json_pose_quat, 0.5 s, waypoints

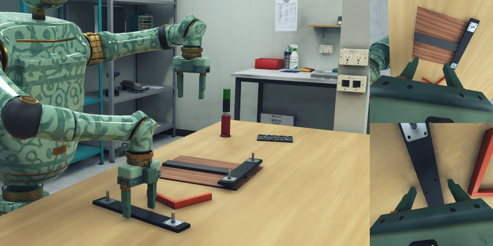R 500 -107 20, 0 0 -100, 22 98 0, 80. L 440 311 258, 0 0 -100, 100 4 0, 62. Base. Camera 1165 -1198 502, -43 88 -20, 89 45 2
{"right": {"position": [0.500, -0.107, 0.020], "rotation": [0.002, -0.111, -0.994, 0.001], "gripper": 0.080}, "left": {"position": [0.440, 0.311, 0.258], "rotation": [0.001, 0.693, 0.721, -0.001], "gripper": 0.062}, "base": [0.000, 0.000, 0.000]}

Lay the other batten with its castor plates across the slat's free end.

{"right": {"position": [0.499, -0.107, 0.016], "rotation": [0.000, -0.111, -0.994, 0.000], "gripper": 0.040}}
